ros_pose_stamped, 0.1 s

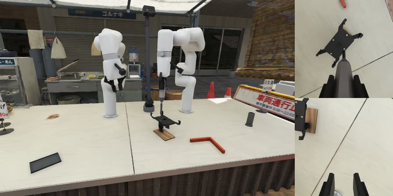R 395 -263 311, 5 17 -98, 50 -86 -12, 30. L 426 -10 326, 0 0 -100, 86 -50 0, 30. Camera 1206 -245 491, -94 18 -29, 18 98 2
right_pose: {position: {x: 0.3950, y: -0.2625, z: 0.3106}, orientation: {x: -0.963, y: -0.255, z: -0.047, w: 0.075}}
right_gripper: {position: 0.0300}
left_pose: {position: {x: 0.4258, y: -0.0099, z: 0.3261}, orientation: {x: 0.867, y: 0.499, z: 0.000, w: 0.001}}
left_gripper: {position: 0.0299}

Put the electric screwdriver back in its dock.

right_pose: {position: {x: 0.3989, y: -0.2899, z: 0.3317}, orientation: {x: -0.965, y: -0.260, z: -0.012, w: 0.016}}
left_pose: {position: {x: 0.4258, y: -0.0099, z: 0.3271}, orientation: {x: 0.866, y: 0.499, z: 0.000, w: 0.002}}
left_gripper: {position: 0.0000}
